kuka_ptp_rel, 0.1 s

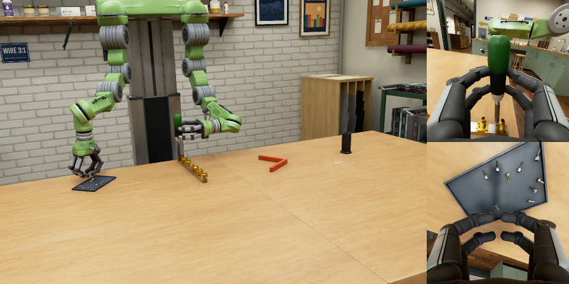R joints 25 -3 58 35 33 -113 71, 472 -404 783, -8 -5 -100, 51 -86 0, 8, tips 18 -12 130, 18 12 131, -18 12 131, -18 -12 131. L joints 6 -16 40 54 126 -113 31, 438 -19 905, 5 -100 -1, -99 -5 11, 22, tips 19 19 145, 18 -19 145, -18 -19 145, -18 19 145. Torso joints 722. Base. Camera 1921 -415 1242, -91 34 -25, 36 93 -5

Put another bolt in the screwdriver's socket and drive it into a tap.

R: GRIP(8.2)
L: PTP_REL {A1 0.03, A2 0.12, A3 -0.14, A4 -0.18, A5 0.01, A6 -0.04, A7 -0.17}
L: GRIP(7.0)
